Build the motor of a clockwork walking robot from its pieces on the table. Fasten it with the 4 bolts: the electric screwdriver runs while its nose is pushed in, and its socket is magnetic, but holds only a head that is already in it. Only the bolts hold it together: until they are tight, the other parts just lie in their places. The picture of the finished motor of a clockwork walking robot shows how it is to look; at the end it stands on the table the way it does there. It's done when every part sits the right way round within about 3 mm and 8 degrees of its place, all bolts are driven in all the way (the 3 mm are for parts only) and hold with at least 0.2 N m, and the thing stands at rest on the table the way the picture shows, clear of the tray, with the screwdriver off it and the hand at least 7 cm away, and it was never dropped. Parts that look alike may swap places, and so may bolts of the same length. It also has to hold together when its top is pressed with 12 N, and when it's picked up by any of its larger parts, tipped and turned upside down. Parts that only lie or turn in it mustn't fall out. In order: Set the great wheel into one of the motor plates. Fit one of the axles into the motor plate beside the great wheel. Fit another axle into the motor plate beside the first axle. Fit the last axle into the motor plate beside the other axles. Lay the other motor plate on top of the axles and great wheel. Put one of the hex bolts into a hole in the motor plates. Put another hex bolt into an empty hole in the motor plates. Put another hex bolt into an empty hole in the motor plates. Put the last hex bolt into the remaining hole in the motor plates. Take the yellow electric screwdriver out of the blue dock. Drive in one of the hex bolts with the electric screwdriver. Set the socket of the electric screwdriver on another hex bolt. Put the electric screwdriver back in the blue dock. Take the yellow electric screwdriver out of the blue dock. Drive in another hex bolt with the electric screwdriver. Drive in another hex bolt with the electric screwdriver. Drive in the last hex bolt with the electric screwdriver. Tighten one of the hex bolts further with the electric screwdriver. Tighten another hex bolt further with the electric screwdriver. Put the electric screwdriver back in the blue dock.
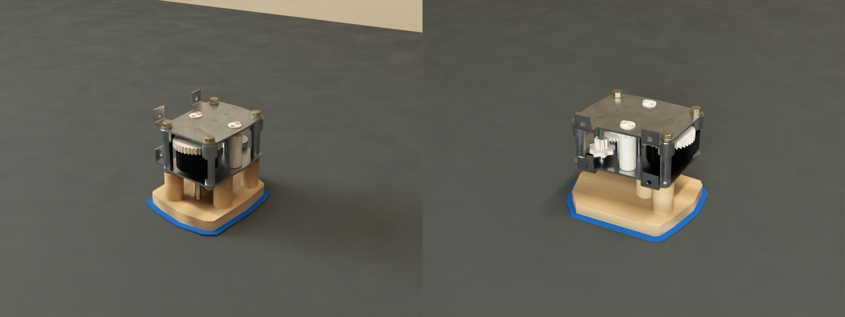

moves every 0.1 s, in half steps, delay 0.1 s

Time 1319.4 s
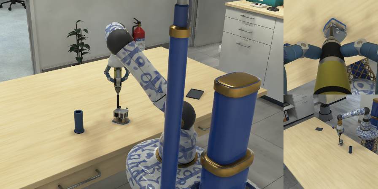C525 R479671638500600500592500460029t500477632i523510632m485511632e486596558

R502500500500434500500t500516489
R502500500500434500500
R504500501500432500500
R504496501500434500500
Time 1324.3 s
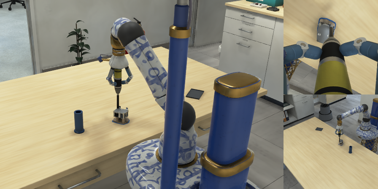C525 R480672639499600500569501573029t500477632i525508632m486513631e495590561

hold
hold
hold
hold
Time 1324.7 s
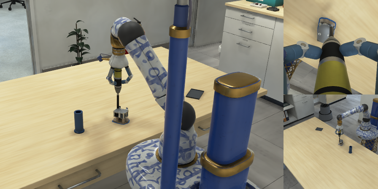C525 R480671639500600500569500573029t500477632i524509632m485513631e496590561

hold
hold
hold
Rm518486485
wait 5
Rm518487485
hold
hold
hold
Ri478491486
hold
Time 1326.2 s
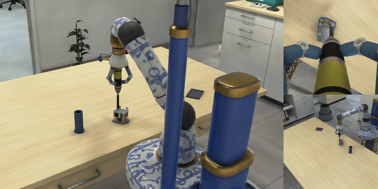C525 R480671639500600500569500572029t500477632i524509632m485513631e495590561

hold
hold
hold
hold
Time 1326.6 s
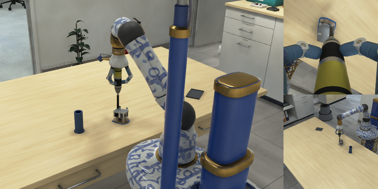C525 R480671639500600500569500572029t500477632i524509632m485513631e495590561

Ri478490486
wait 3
R499498494504500499500
R499498485511500498500
R499500475516500500500
R498502471521500498500
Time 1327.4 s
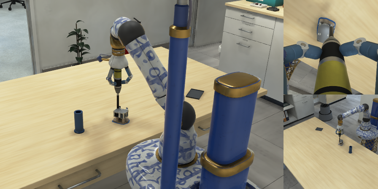C525 R480671638500600504569497573029t500477632i524509632m485513631e496588558

R498502471521500496500
R496502471521500496500m518487484
R496504472521500496500
R498506473521500496500
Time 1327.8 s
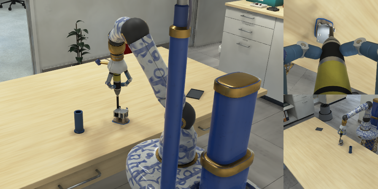C525 R479672632501598520569485571029t500477632i524509632m485513631e500583546

R497506477519500496500
R498506479515500497500
R498504483513502497500
R497504485513500499500m519488484
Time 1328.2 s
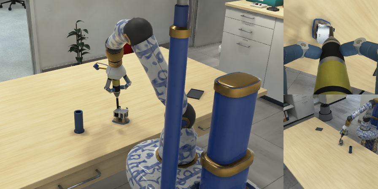C525 R479673628503594534568473568029t500477632i524509632m485513631e502580537

R498502489509500498500
R500500492505500497500
R499498496502500498500
R500496498
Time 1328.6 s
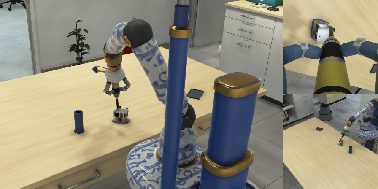C525 R478674625504591540568468566029t500477632i524509632m485513631e501581532

hold
R500496500
Ri479489486
hold
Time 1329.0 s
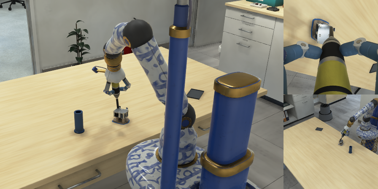C525 R478674625504591541568467566029t500477632i524509632m485513631e502581531

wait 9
Rt500516489
hold
hold
hold
Rm519489484
hold
hold
hold
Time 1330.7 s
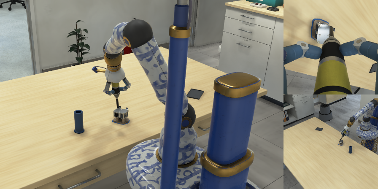C525 R478673625504591541568467566029t500477632i525508632m486513631e501581531

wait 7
R500494498
R500486498
R496474499498500502500
R487460495491500502500i479489486
R474450490483500502500
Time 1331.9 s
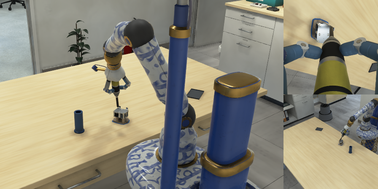C525 R478671625504592540568468566029t500477632i525508632m486513631e503580531

R460450485475500503500
R451452481469500503500
R445454480466500505500
R439456478466500505500
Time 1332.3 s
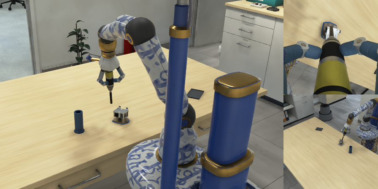C525 R470661621502597524568481571029t500477632i525508632m486513631e503580535

R428464474471500504500
R419476468477500503500e452532524
R418490463485500503500
R420500462
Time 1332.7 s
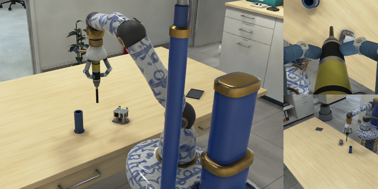C525 R455653615500600504569497573029t500477632i525508632m486513631e495585542

R430504466
R442504473498500502500
R461502481
R478500489
